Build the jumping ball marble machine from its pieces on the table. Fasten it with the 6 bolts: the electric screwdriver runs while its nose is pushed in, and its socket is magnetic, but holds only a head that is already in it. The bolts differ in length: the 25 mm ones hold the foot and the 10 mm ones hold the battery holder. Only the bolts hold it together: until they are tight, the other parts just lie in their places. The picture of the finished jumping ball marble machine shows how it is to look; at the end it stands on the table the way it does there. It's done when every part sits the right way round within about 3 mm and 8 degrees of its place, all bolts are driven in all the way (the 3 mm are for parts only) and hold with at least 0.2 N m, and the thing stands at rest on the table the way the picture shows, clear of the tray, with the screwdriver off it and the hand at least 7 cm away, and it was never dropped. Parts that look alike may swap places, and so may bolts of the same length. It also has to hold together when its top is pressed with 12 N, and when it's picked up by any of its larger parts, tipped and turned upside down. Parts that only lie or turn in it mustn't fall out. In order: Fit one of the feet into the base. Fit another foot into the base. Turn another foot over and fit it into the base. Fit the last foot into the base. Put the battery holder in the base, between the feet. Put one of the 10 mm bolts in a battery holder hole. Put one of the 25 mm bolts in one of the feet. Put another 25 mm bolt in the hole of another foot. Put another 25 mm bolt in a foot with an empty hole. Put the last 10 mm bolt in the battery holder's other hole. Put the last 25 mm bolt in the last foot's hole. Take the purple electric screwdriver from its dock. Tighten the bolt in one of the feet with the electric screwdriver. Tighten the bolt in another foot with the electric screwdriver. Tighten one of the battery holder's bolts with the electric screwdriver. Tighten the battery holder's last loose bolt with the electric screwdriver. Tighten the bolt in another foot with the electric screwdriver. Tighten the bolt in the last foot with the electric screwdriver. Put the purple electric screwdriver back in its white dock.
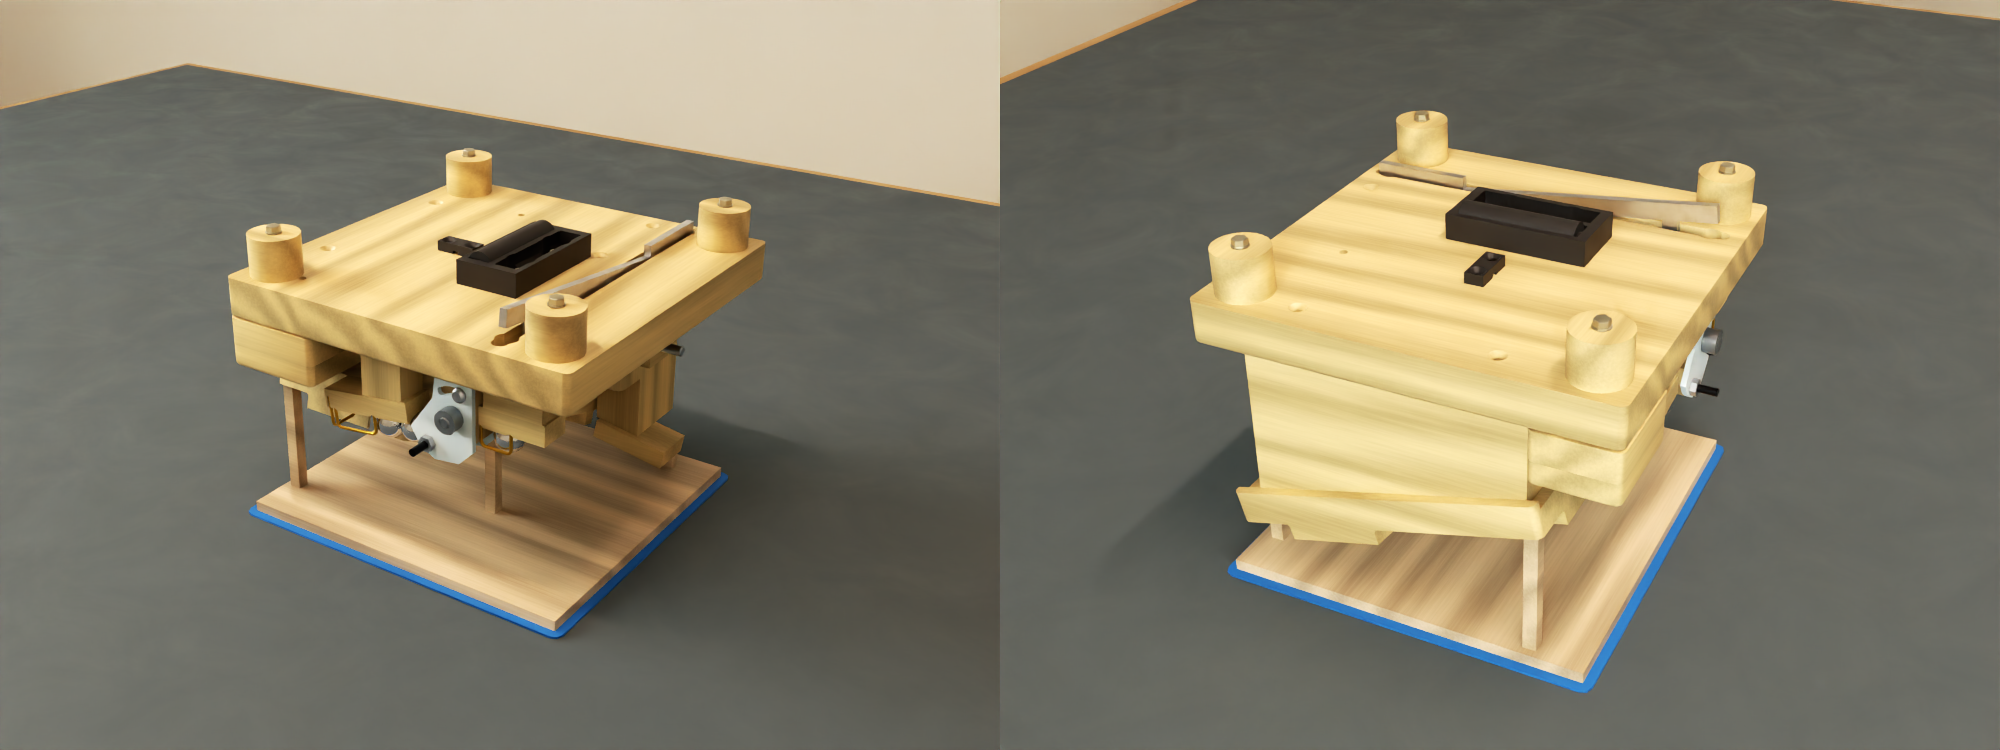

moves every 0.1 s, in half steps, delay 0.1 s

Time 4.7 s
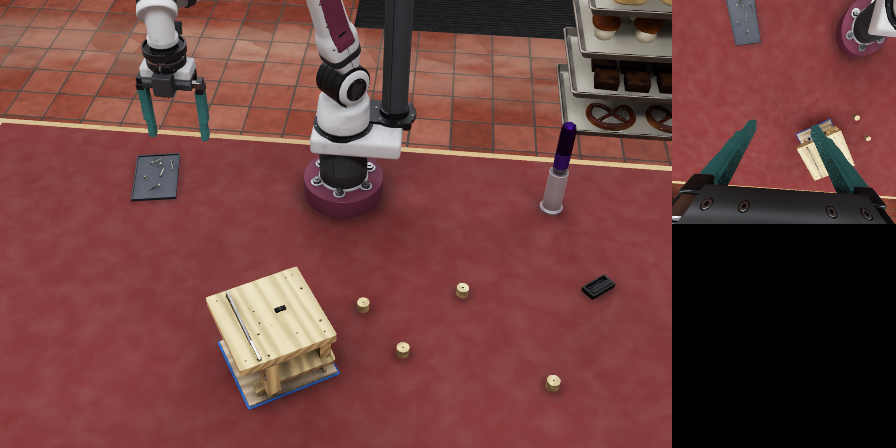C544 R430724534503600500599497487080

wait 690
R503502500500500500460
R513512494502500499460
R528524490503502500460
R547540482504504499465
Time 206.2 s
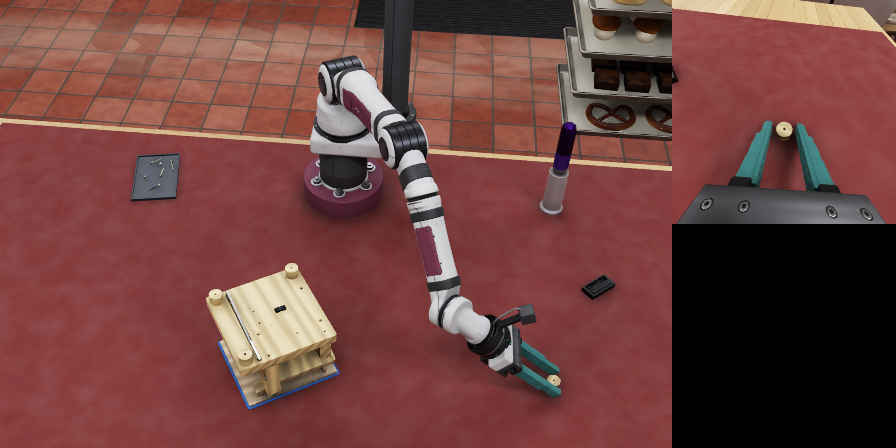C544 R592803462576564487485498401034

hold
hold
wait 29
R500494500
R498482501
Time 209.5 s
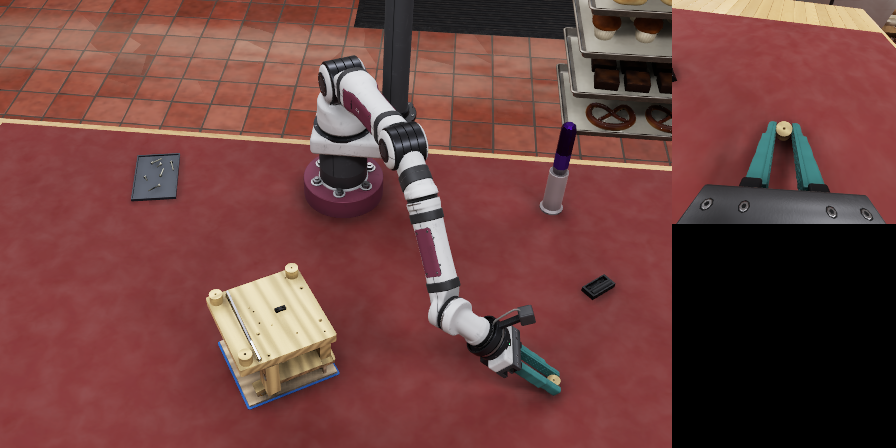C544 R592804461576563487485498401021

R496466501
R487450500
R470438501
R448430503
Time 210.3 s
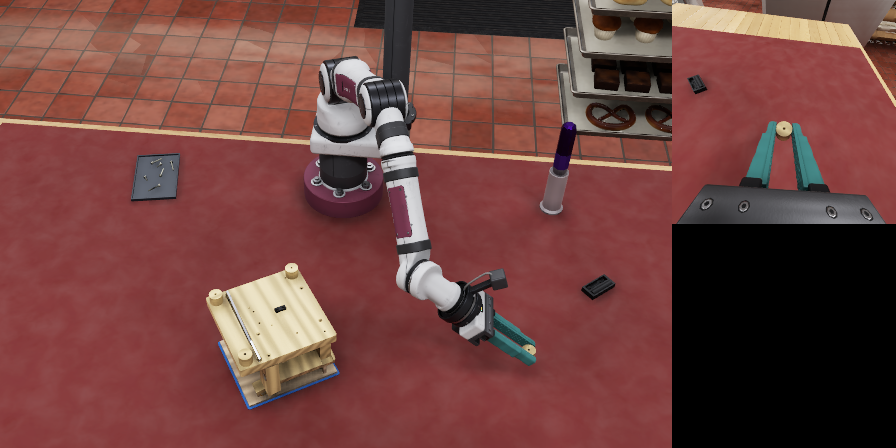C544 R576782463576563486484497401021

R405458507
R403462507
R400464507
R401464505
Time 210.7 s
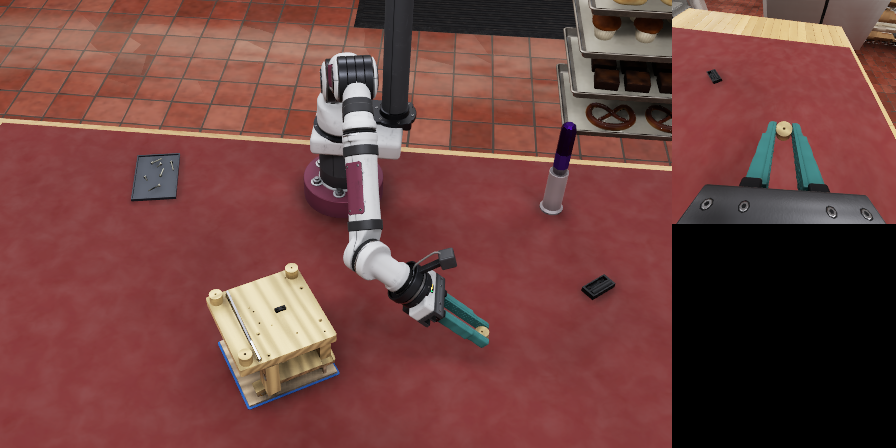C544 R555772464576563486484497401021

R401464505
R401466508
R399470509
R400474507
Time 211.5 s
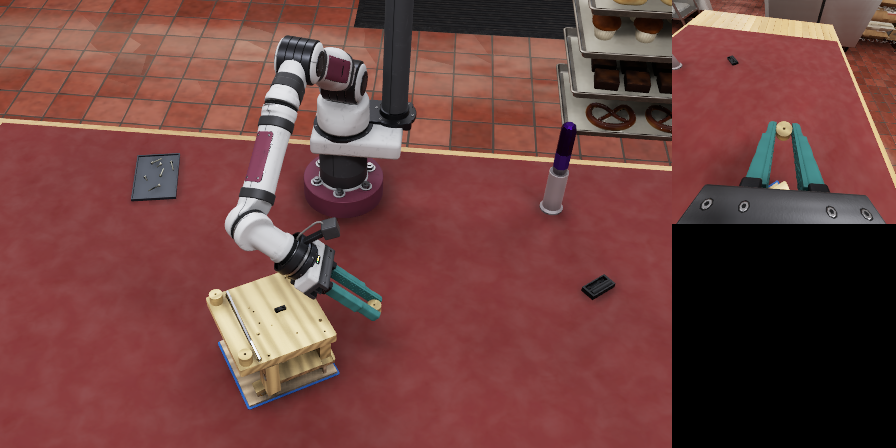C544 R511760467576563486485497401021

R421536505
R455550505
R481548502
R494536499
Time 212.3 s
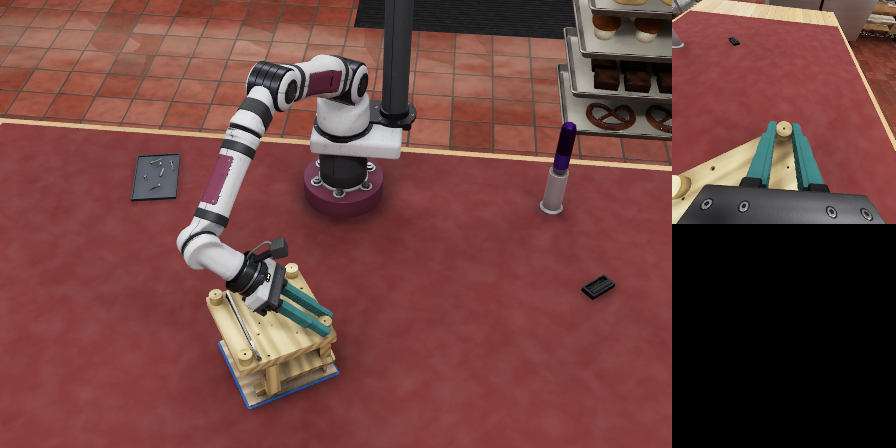C544 R494771468576564487485498401021

hold
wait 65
R499504498
R499510498502500499500
R499510498
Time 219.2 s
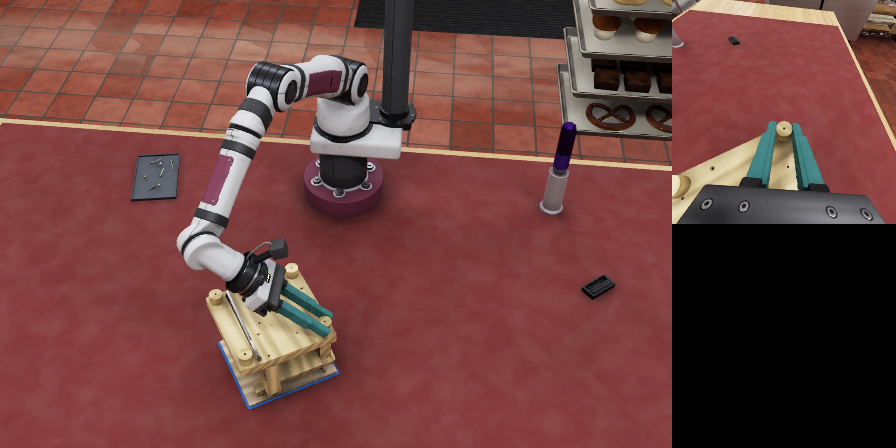C544 R494772468576564487485498401021

R499508498
R500504500
hold
hold
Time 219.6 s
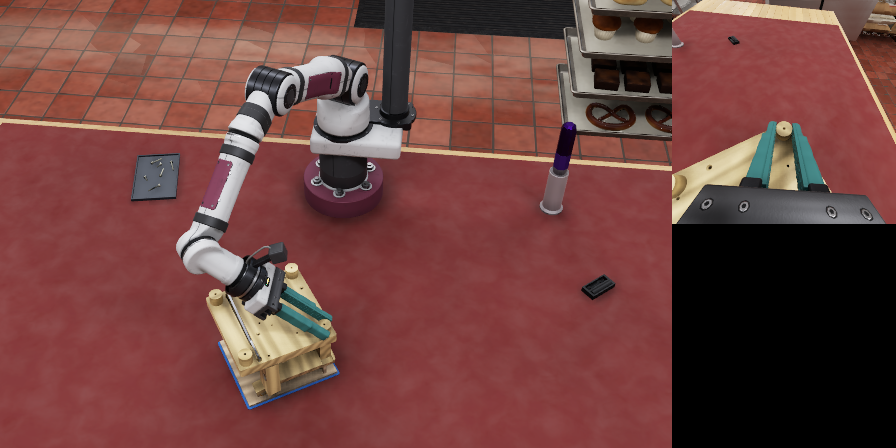C544 R494773468576563487484499401021

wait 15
R500500500500500500515
R500500500500500500510
hold
hold
hold
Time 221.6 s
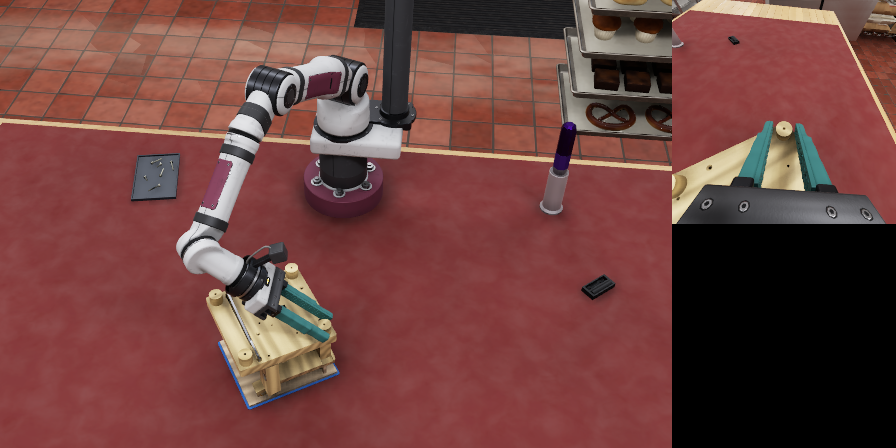C544 R494773468576563487485499401031

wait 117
R500498500
R500488500
R500474500
R508456504497492503500
R523446510493484503540
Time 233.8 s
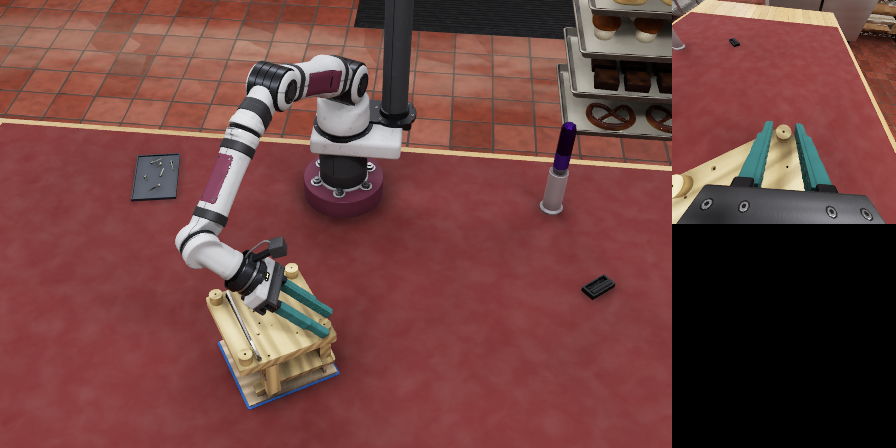C544 R494769468576564488485498401031

R554454523489476506500
R583468533488468507500
R598484539485462510500
R602498541482460509500
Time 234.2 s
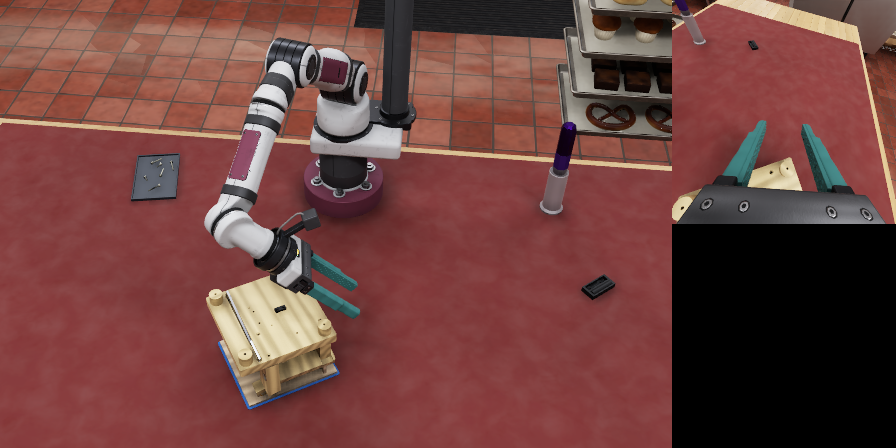C544 R508760474574567497506489401059

R601506542482458509500
R598510542483456511500
R596514543483454511500
R596516543482454509500
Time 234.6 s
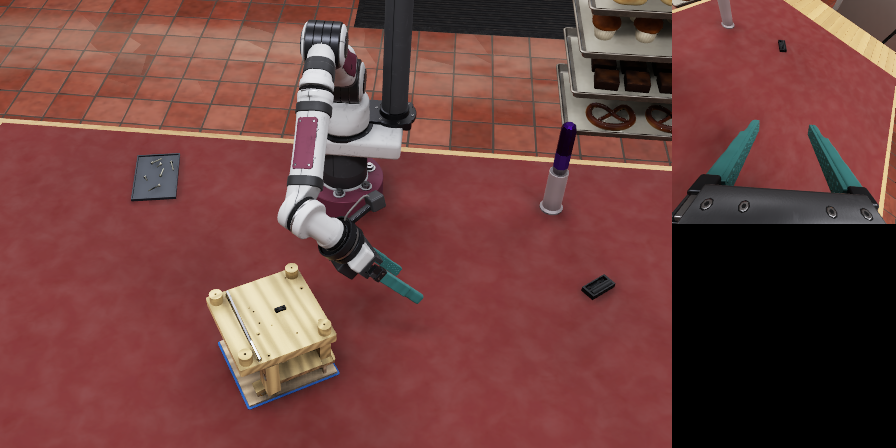C544 R529762483567574509538478410071

R598518542480454511500
R597518540479454512500
R595520538480454511500
R594522537480452511500
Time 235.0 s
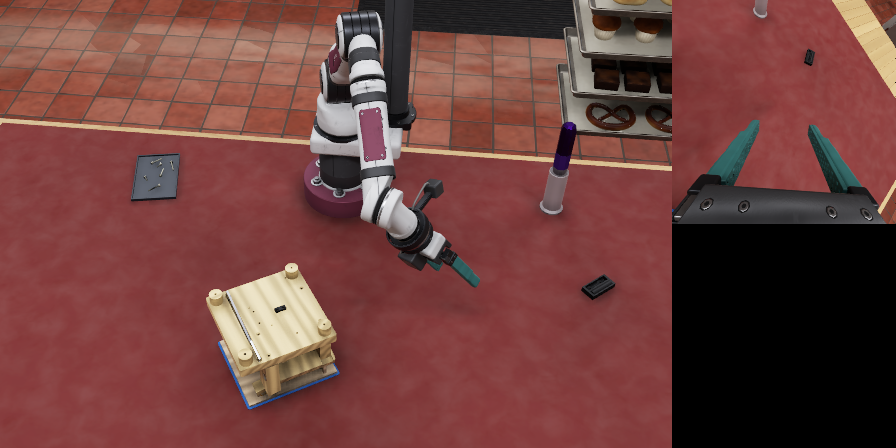C544 R550766491554582519568471433071

R594524537479452512500
R594526540479452512500
R594528540480452511500
R594528537480454511500
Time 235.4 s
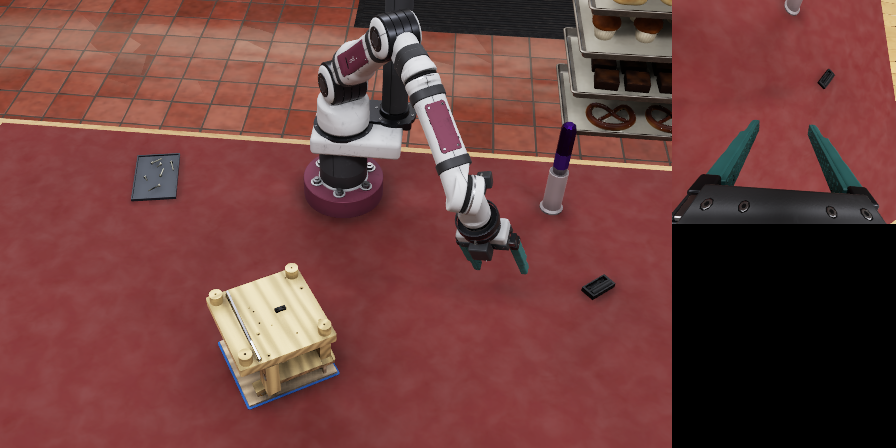C544 R571771499537590523590471467071

R594528537479454509500
R595528534479454509500
R593532533480456511500
R591536529480458511500
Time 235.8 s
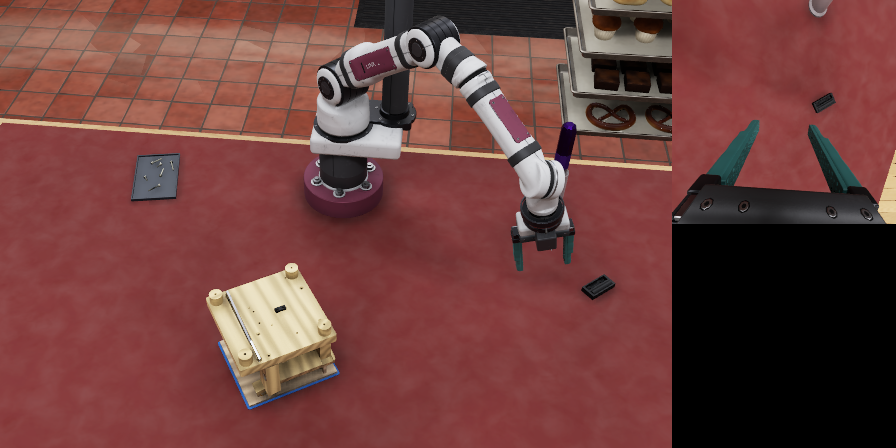C544 R591777507521596519597478504071

R592540528481458508500
R592544528482460507500
R587552528482464507500
R576558524484466505500
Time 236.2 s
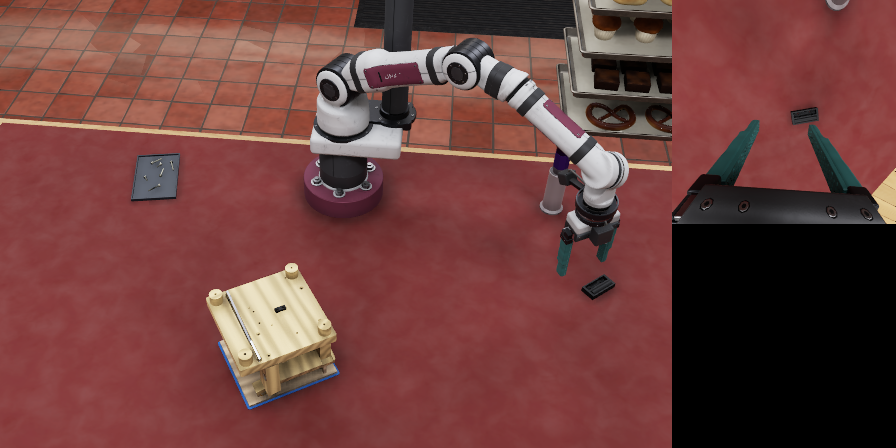C544 R610786513508599511592488536071

R555560517488472504500
R535556508490478503500
R518546503493488501500
R508532501497496500500
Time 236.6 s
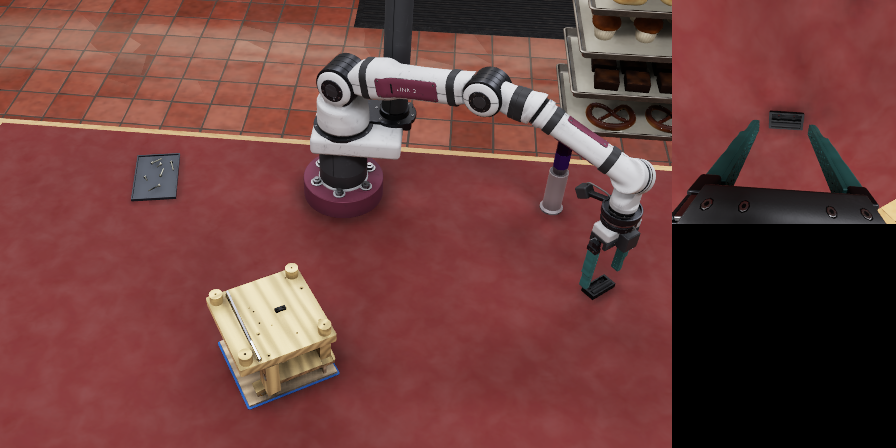C544 R620798516502600503584496554071

R504516499
hold
hold
hold
hold
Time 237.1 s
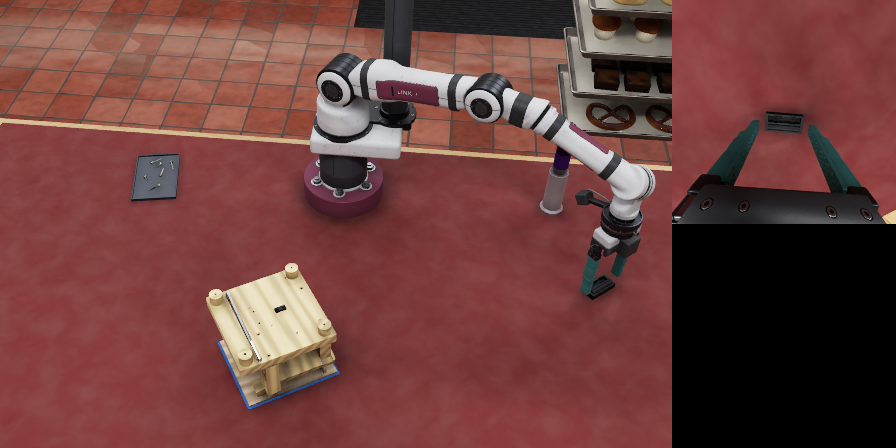C544 R621801516502600503584496555071

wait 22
R500510500
R500520500499498498500
R500520500
R500514500500500500460
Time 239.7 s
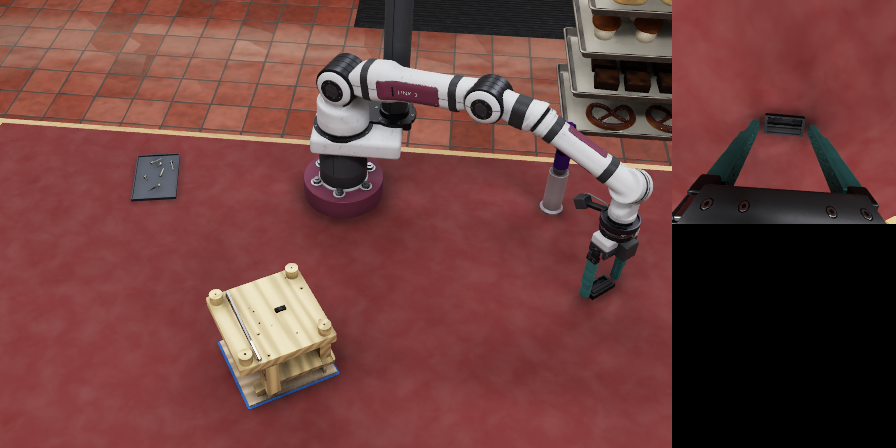C544 R621804516503600502583496555071

R500508500500500500460
R500502500500500500460
R500500500500500500460
R500500500500500500490
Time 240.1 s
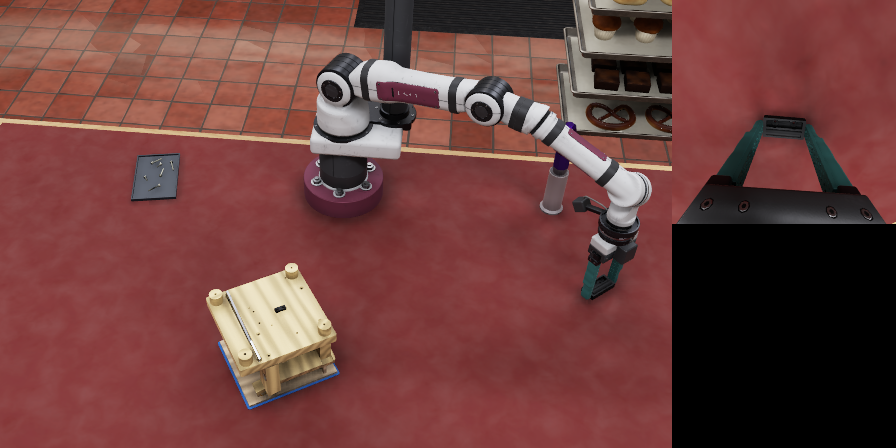C544 R621805516503600502583496555058

R500500500500500500490
R500500500500500500490
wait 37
R500494500
R502482499
R496466498500498500500
R483452495500492500500
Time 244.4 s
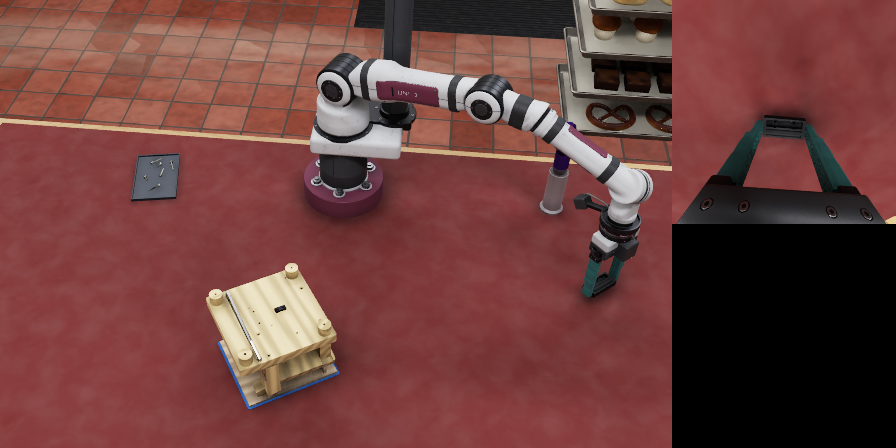C544 R621803516503600502583496555058

R464444491500488500500
R442444485501484502500
R422450480500480503500
R413454478501478504500
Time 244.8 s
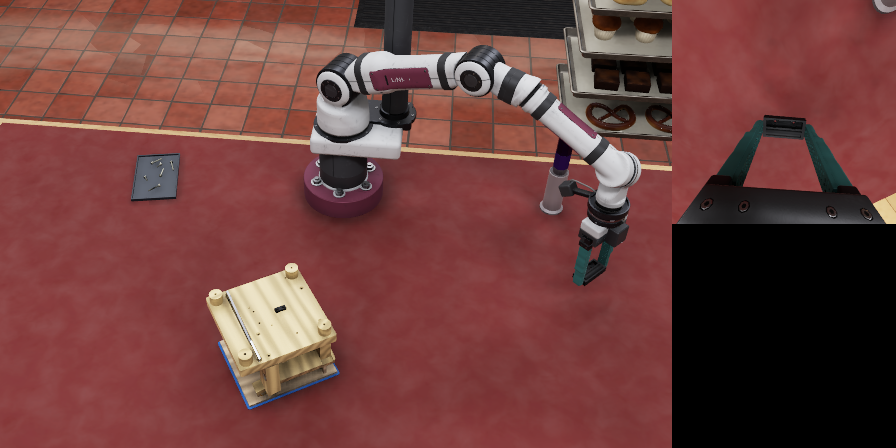C544 R612791513504600502577495564058

R407458477501478504500
R403462476500476503500
R400466475500476503500
R397470475501474504500
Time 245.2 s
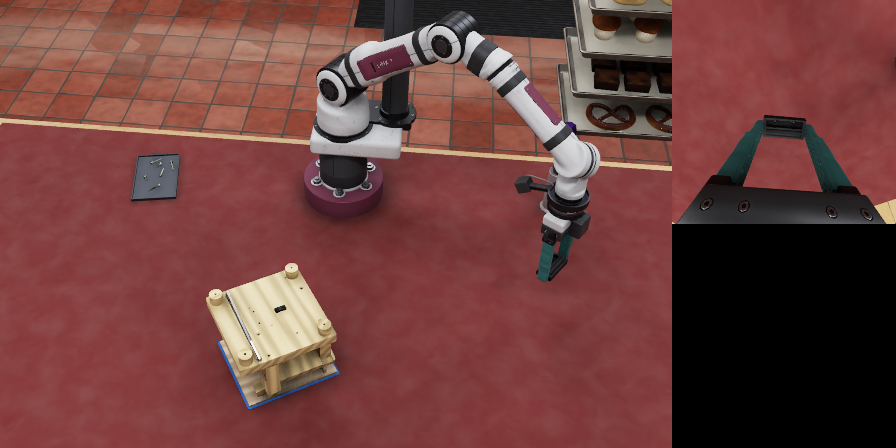C544 R591782507504600502564496576058

R396472473501474504500
R399472474501474504500
R399474474501472504500
R398476472500472503500
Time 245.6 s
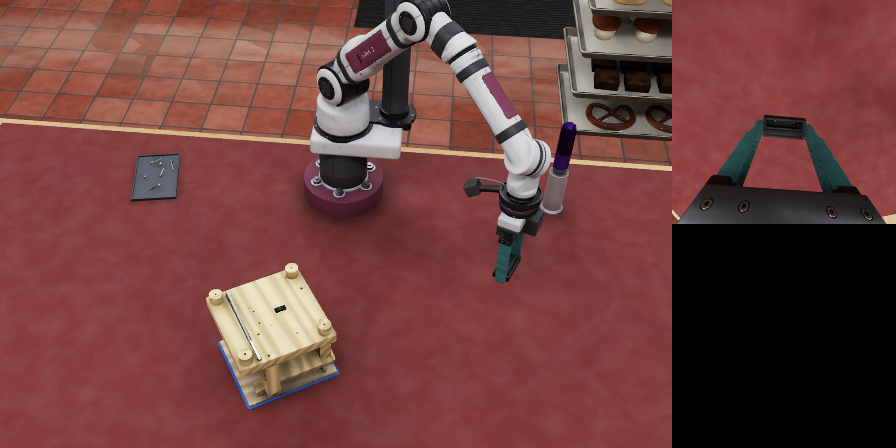C544 R569776501502600503548496588058

R399476471500472503500
R399478471500472503500
R398478472500472503500
R396478473500472503500
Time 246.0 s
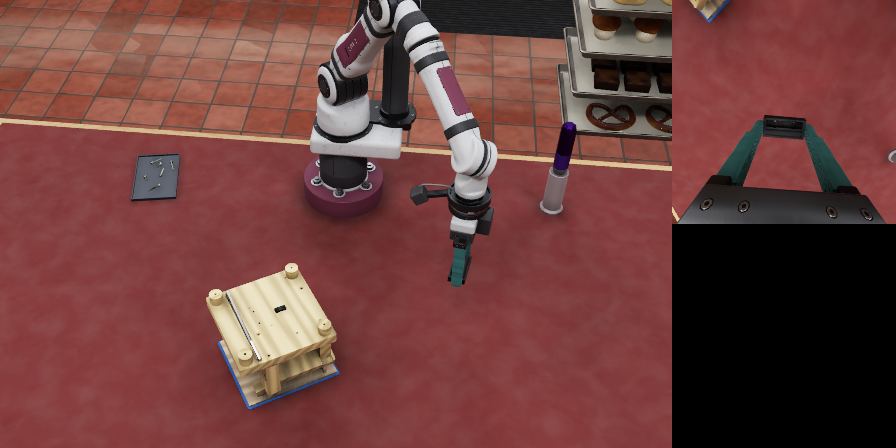C544 R548771495502600504528496596058

R397480475501472504500
R397480475501472504500
R396482473500472503500
R395484472500472503500
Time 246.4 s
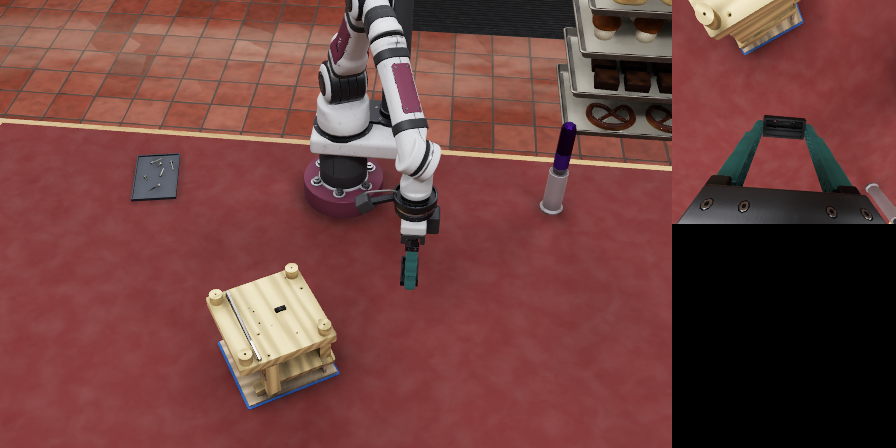C544 R525766489500600504507496600058

R394486470498474504500
R392488472498474504500
R393492473500474503500
R393494473500474503500
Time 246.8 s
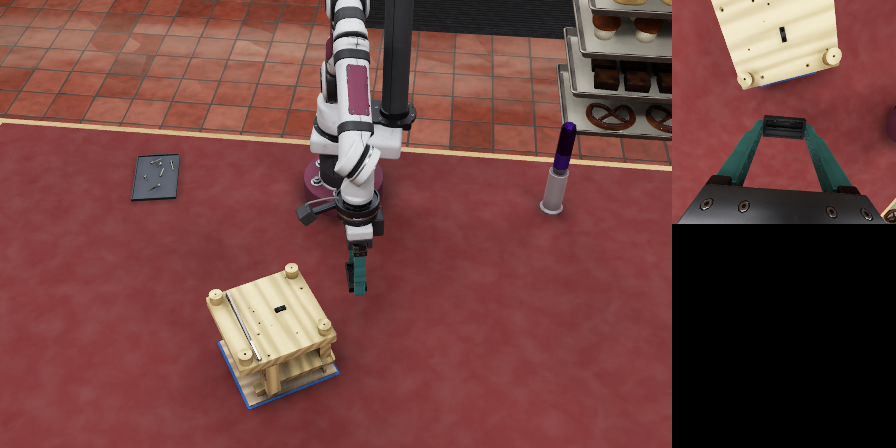C544 R503763483499600504487496599058

R392494472500476503500
R392498472500476503500
R395508472498478501500
R402518474498480501500
